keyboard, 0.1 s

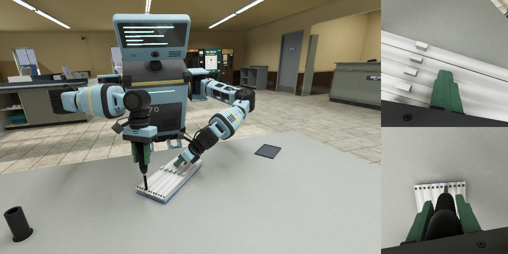R -186 314 583, -4 100 -9, -93 -1 36, 34. L -82 433 754, -67 69 28, 41 2 91, 0. Base. Camera 474, -1 32 95, 100 4 0

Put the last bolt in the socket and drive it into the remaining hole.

R> f1 x34
